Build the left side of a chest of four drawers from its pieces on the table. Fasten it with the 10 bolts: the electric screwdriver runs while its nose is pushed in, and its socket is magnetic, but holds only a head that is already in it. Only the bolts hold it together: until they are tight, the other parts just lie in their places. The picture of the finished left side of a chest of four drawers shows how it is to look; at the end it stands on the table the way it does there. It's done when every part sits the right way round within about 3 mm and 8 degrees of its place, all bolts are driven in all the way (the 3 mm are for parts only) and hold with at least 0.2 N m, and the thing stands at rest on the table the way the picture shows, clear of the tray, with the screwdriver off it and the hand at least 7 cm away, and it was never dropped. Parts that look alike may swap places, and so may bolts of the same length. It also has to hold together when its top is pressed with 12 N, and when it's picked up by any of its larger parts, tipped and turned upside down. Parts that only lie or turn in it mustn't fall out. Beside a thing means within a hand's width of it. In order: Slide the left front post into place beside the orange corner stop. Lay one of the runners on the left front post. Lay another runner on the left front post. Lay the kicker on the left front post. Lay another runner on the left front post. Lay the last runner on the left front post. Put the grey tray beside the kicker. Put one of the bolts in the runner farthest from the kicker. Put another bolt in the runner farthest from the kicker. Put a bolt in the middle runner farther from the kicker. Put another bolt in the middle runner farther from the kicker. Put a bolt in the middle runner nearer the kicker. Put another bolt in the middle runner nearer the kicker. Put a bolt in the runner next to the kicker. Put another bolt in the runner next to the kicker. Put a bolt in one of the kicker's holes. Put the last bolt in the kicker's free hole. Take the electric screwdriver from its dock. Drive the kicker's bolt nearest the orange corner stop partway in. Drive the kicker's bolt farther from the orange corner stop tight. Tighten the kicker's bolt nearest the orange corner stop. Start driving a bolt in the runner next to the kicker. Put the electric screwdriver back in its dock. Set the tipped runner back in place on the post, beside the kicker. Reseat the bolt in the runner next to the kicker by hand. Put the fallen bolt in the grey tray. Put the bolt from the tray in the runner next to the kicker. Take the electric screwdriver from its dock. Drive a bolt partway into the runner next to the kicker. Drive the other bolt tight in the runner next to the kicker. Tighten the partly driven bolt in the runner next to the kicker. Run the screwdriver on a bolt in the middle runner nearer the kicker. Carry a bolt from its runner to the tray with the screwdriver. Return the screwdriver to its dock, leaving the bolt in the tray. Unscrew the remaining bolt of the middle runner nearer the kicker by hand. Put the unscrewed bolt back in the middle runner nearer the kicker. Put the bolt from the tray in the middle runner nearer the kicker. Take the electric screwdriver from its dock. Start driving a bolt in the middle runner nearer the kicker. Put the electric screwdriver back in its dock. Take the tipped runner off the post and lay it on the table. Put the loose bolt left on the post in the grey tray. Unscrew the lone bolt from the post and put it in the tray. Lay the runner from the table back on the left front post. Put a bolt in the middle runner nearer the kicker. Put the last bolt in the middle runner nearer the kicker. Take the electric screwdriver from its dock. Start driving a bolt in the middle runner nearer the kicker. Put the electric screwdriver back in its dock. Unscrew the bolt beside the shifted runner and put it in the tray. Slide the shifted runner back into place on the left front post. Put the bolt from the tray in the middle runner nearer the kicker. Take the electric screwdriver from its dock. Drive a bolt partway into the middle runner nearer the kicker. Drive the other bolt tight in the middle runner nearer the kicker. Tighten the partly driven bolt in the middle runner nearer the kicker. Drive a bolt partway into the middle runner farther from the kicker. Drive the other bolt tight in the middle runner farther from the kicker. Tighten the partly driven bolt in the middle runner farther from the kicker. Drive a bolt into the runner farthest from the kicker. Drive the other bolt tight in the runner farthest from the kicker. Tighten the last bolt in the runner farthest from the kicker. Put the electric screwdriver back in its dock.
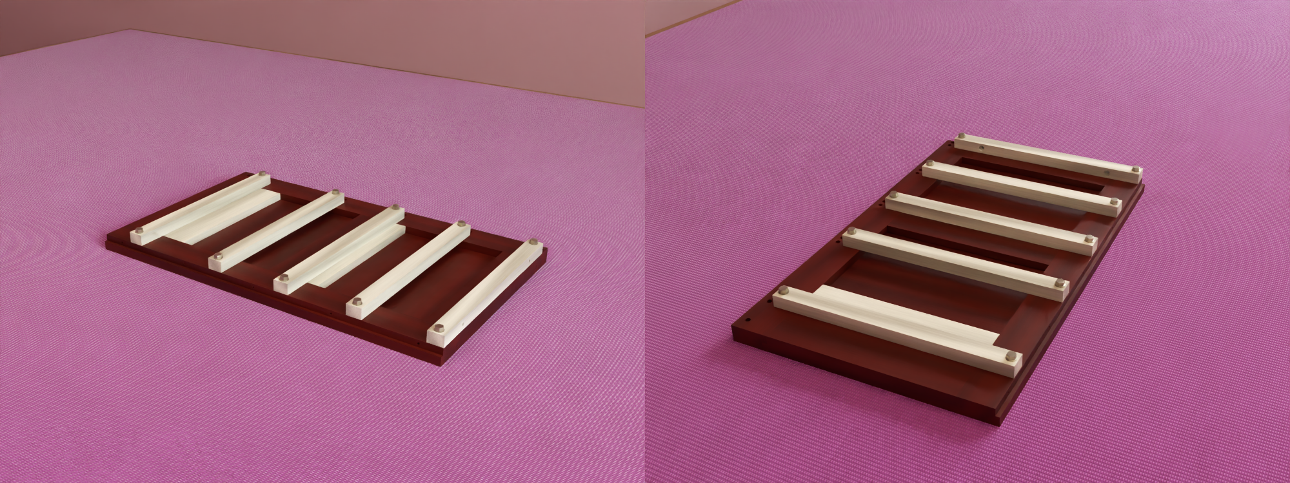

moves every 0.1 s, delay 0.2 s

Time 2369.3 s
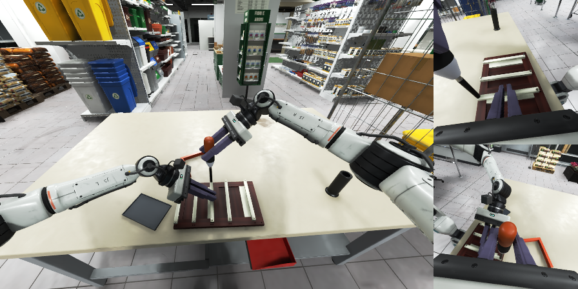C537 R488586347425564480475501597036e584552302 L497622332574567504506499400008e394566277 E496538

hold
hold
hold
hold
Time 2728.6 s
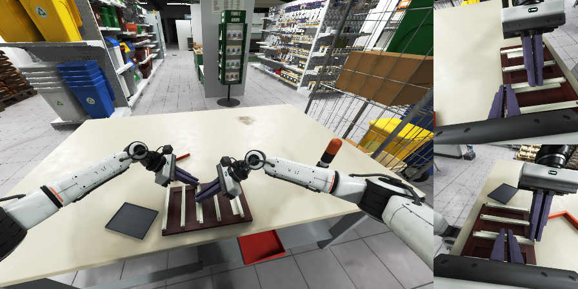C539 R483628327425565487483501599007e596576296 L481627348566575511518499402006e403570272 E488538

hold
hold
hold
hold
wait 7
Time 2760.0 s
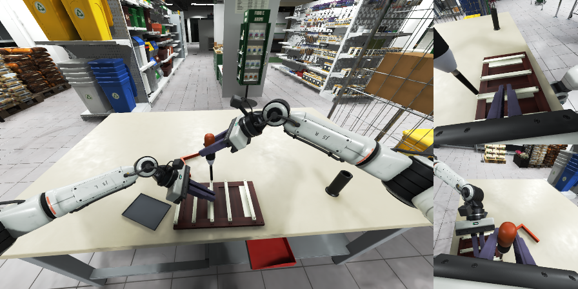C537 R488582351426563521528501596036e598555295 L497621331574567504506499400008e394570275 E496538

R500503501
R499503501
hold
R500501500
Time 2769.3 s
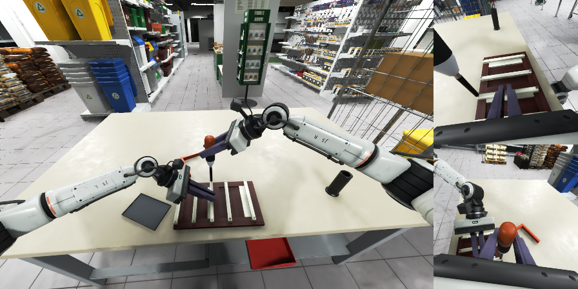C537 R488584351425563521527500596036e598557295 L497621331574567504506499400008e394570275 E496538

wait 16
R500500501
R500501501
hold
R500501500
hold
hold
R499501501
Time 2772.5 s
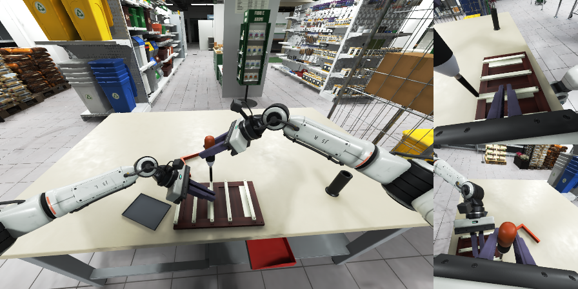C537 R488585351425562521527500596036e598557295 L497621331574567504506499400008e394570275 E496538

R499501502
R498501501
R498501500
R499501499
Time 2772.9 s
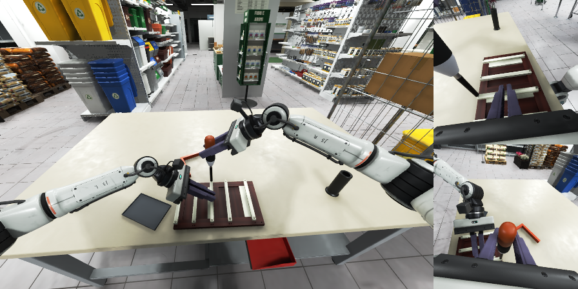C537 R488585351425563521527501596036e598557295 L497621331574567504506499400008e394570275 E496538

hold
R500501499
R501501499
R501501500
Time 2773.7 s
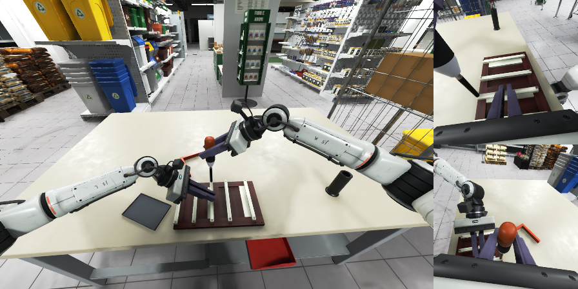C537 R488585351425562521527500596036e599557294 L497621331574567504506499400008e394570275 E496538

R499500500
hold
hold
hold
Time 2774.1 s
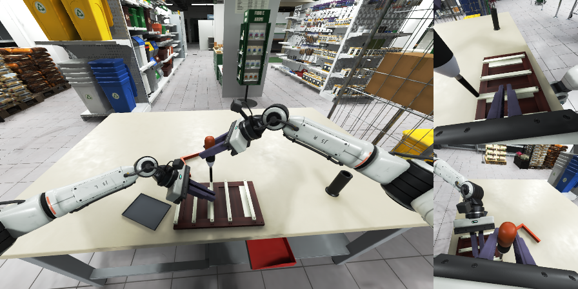C537 R488585351425563521527501596036e598557295 L497621331574567504506499400008e394570275 E496538

hold
hold
hold
hold
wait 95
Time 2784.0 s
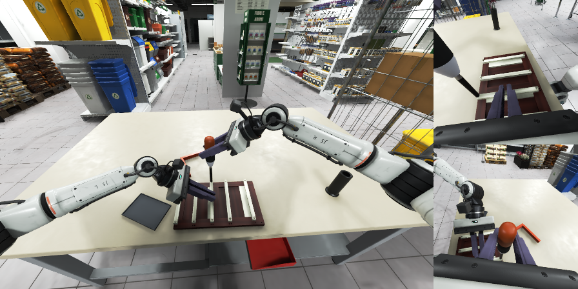C537 R488585351425563521527500596036e598557295 L497621331574567504506499400008e394570275 E496538

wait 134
R500501501
R500502501
R501503500
R501504500
R501505501e501498499
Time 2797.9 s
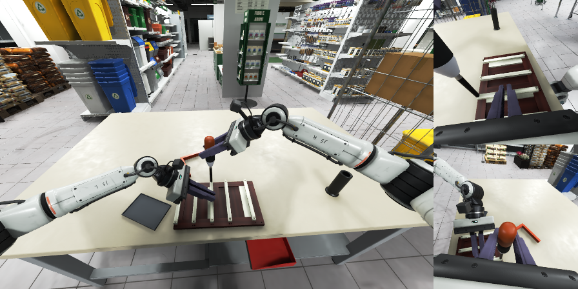C537 R488585351425563521527500596036e598557295 L497621331574567504506499400008e394570275 E496538

R500505501
R500505501
R501506501
hold
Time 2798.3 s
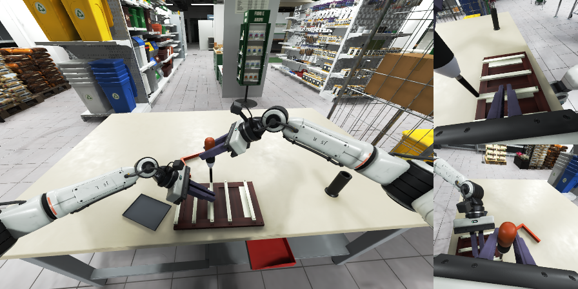C537 R488586351425562521527500596036e598557294 L497622331574567504506499400008e394570275 E496538

R501506501
hold
R500506501
hold
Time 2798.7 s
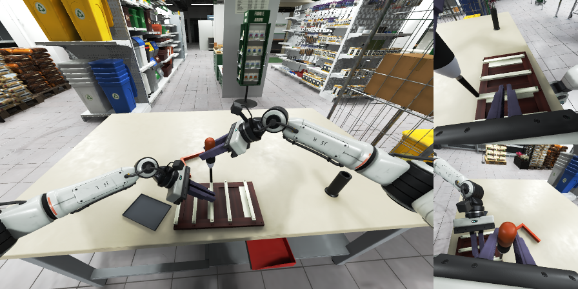C537 R488587351425562521527500596036e599558294 L497622331574567504506499400008e394570275 E496538

hold
hold
hold
hold
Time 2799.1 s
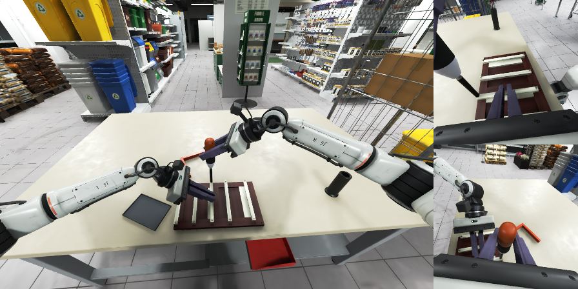C537 R488587351425562521527500596036e598558294 L497622332574567504506499400008e394570275 E496538

R501506501
hold
L499508499
hold
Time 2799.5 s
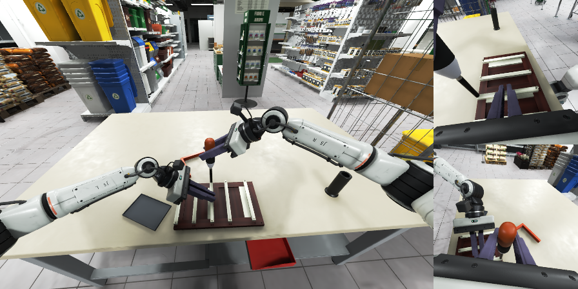C537 R488587351425562521527500596035e599558294 L497622331574567504506499400008e394570275 E496538

hold
hold
hold
hold
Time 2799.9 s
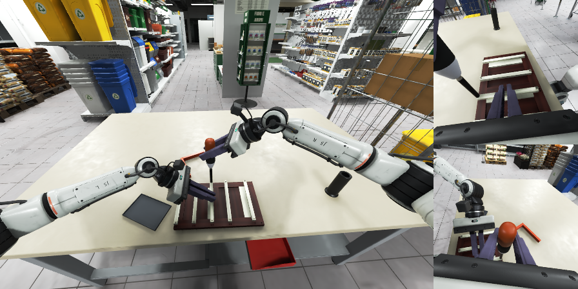C537 R488587351425562521527500596036e599558294 L497622332574567504506499400008e394570276 E496538

hold
hold
hold
R499503501
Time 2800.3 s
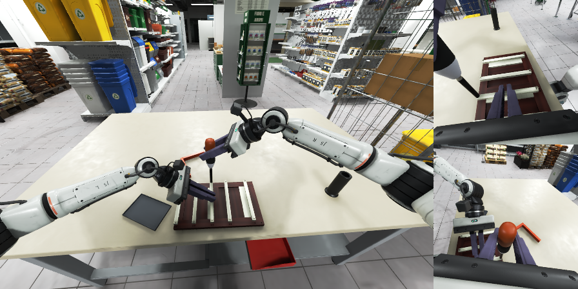C537 R488587351425563521527500596036e599558294 L497622332574567504506499400008e394570275 E496538

R499502501
hold
hold
hold
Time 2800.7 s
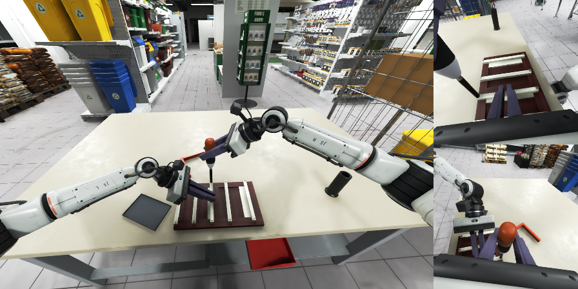C537 R488587351425563521527500596036e598557295 L497622332574567504506499400008e394570275 E496538

hold
hold
hold
hold
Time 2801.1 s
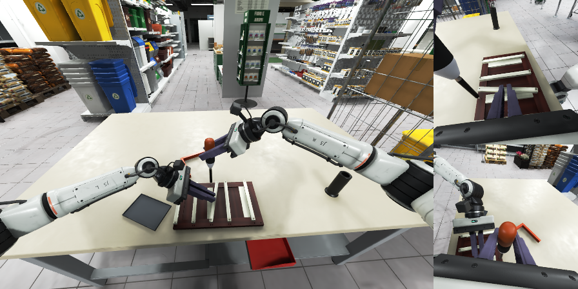C537 R488587351425563521527500596036e598558294 L496624331573568503506498400008e394570275 E496538

hold
hold
hold
hold
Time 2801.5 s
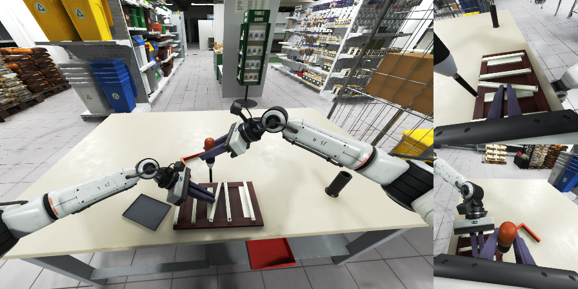C537 R488587351425563521527501596036e598558294 L497624331573568503506498400008e395570275 E496538

hold
hold
hold
hold
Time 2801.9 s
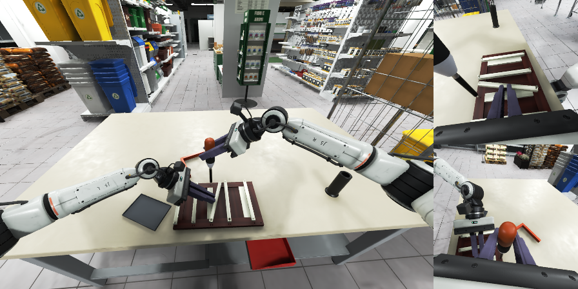C537 R488587351425563521527501596036e598558294 L497624331573568503506498400008e395570275 E496538

hold
hold
hold
hold
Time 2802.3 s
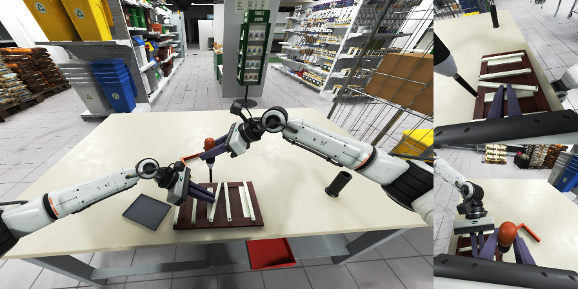C537 R488587351425563521527501596036e598558294 L497624331573568503506498400008e395570275 E496538

hold
hold
hold
hold
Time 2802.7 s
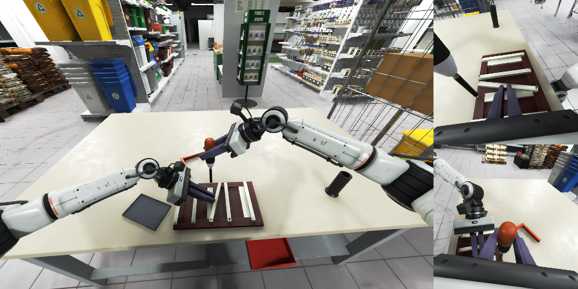C537 R488587351425563521527501596036e598558294 L497624331573568503506498400008e395570275 E496538

hold
hold
hold
hold
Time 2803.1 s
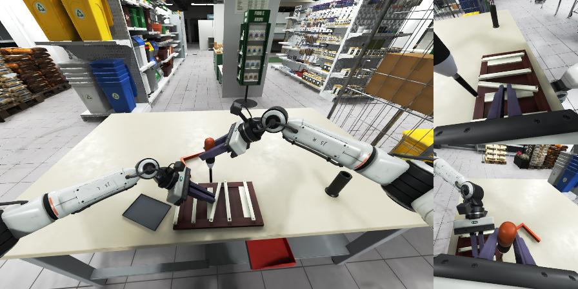C537 R488587351425563521527501596036e598558294 L497624331573568503506498400008e395570275 E496538

hold
hold
hold
hold
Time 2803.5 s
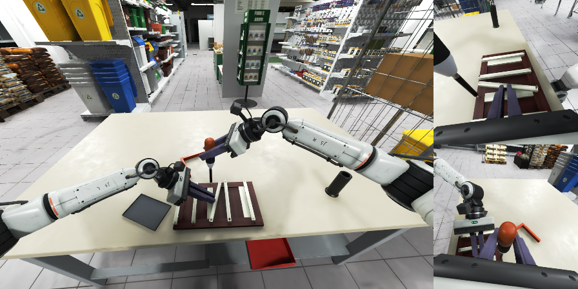C537 R488587351425563521527501596036e598558294 L497624331573568503506498400008e395570275 E496538

hold
hold
hold
hold
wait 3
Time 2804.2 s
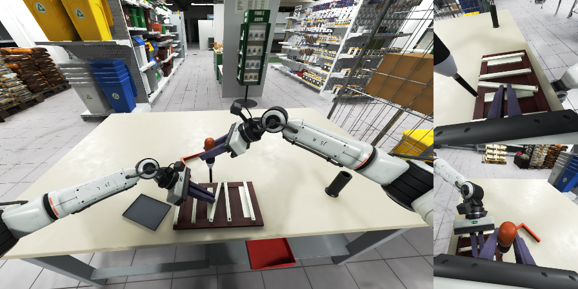C537 R488587351425563521527501596036e598558294 L497624331573568503506498400008e395570275 E496538

hold
hold
hold
hold
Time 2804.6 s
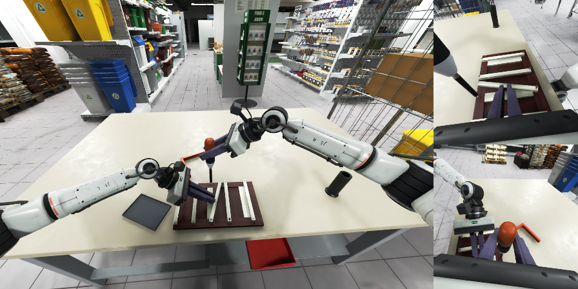C537 R488587351425563521527501596036e598558294 L497624331573568503506498400008e395570275 E496538

hold
hold
hold
hold
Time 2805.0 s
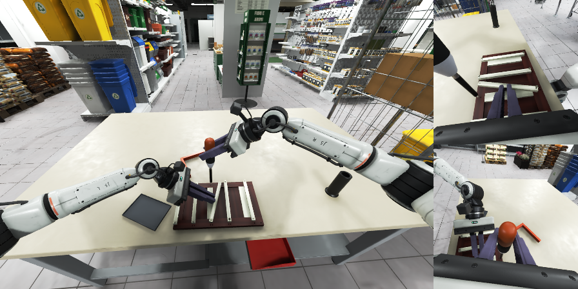C537 R488587351425563521527501596036e598558294 L497624331573568503506498400008e395570275 E496538

hold
hold
hold
hold
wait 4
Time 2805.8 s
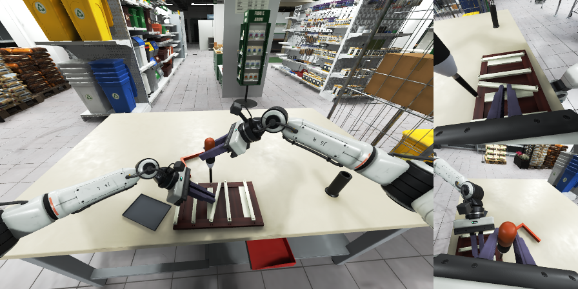C537 R488587351425563521527501596036e598558294 L497624331573568503506498400008e395570275 E496538

hold
hold
hold
hold
hold
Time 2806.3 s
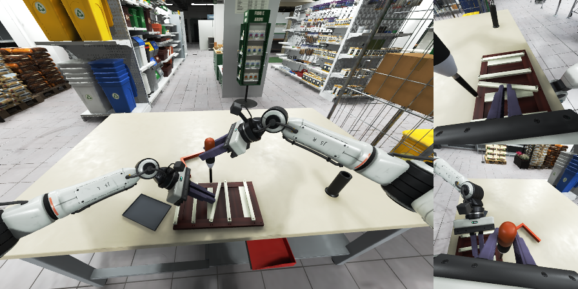C537 R488587351425563521527501596036e598558294 L497624331573568503506498400008e395570275 E496538

hold
hold
hold
hold
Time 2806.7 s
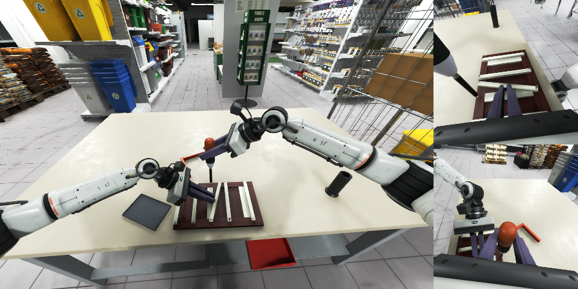C537 R488587351425563521527501596036e598558294 L497624331573568503506498400008e395570275 E496538

hold
hold
hold
hold
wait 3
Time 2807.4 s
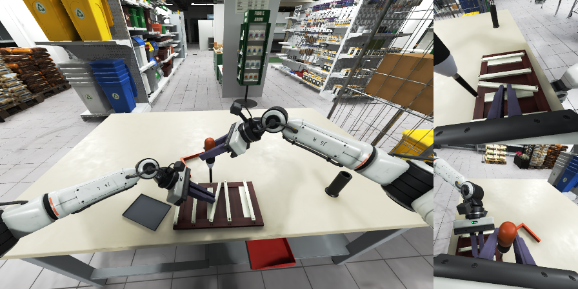C537 R488587351425563521527501596036e598558294 L497624331573568503506498400008e395570275 E496538

hold
hold
hold
hold
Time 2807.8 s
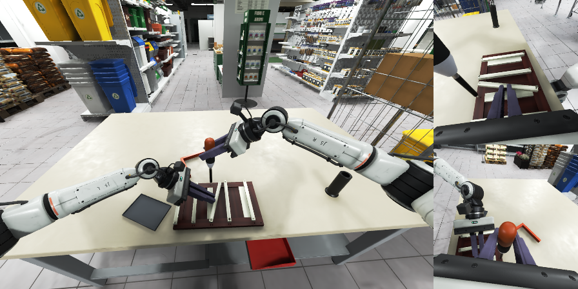C537 R488587351425563521527501596036e598558294 L497624331573568503506498400008e395570275 E496538

hold
hold
hold
hold
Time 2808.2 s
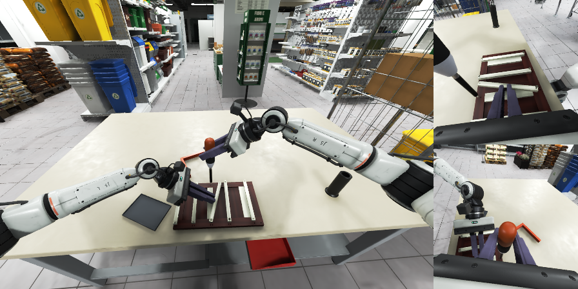C537 R488587351425563521527501596036e598558294 L497624331573568503506498400008e395570275 E496538

hold
hold
hold
hold
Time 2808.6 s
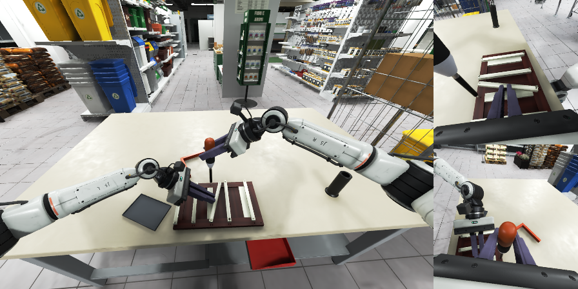C537 R488587351425563521527501596036e598558294 L497624331573568503506498400008e395570275 E496538

hold
hold
hold
hold
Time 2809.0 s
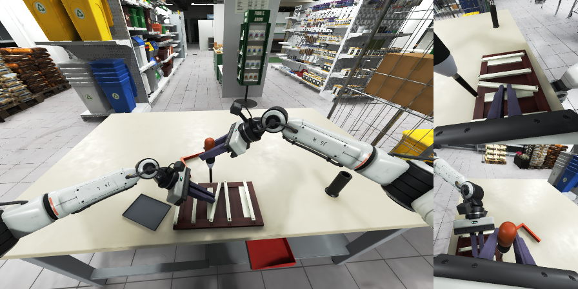C537 R488587351425563521527501596036e598558294 L497624331573568503506498400008e395570275 E496538

hold
hold
hold
hold
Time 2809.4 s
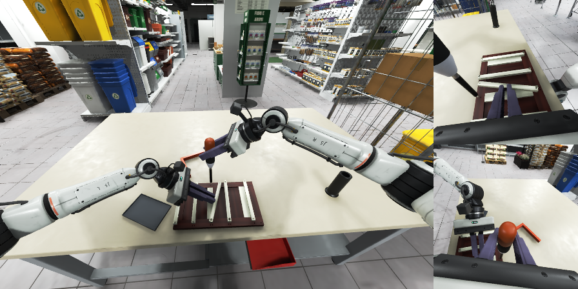C537 R488587351425563521527501596036e598558294 L497624331573568503506498400008e395570275 E496538

hold
hold
hold
hold
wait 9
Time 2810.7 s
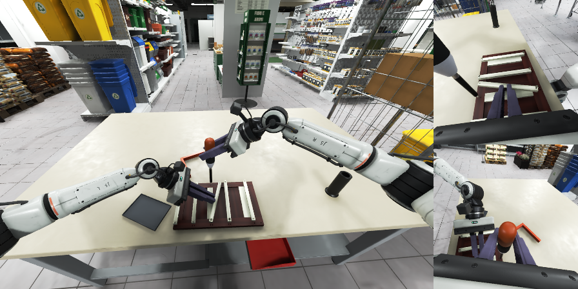C537 R488587351425563521527501596036e598558294 L497624331573568503506498400008e395570275 E496538

hold
hold
hold
hold
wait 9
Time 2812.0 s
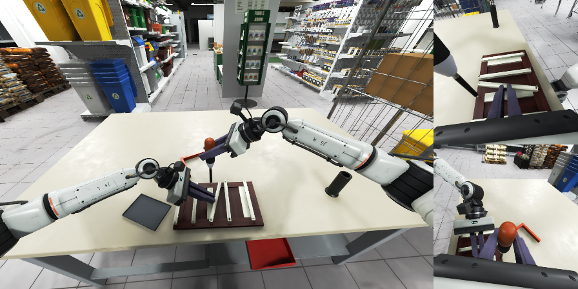C537 R488587351425563521527501596036e598558294 L497624331573568503506498400008e395570275 E496538

hold
hold
hold
hold
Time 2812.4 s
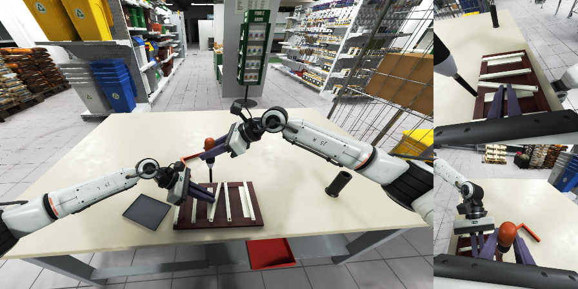C537 R488587351425563521527501596036e598558294 L497624331573568503506498400008e395570275 E496538

hold
hold
hold
hold
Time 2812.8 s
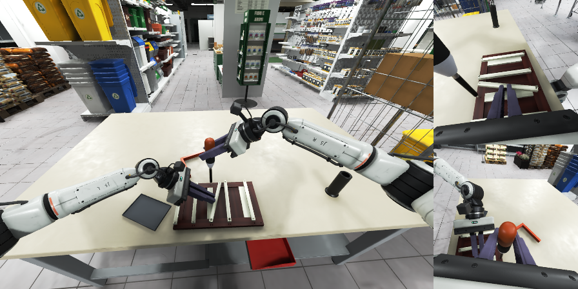C537 R488587351425563521527501596036e598558294 L497624331573568503506498400008e395570275 E496538

hold
hold
hold
hold
hold
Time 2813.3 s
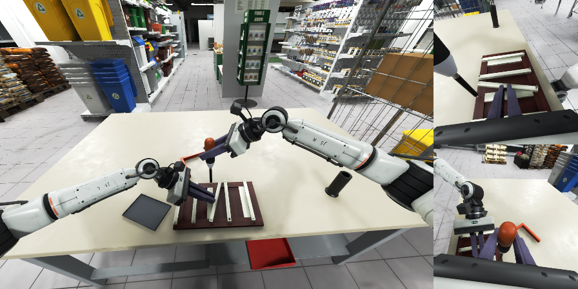C537 R488587351425563521527501596036e598558294 L497624331573568503506498400008e395570275 E496538

hold
hold
hold
hold
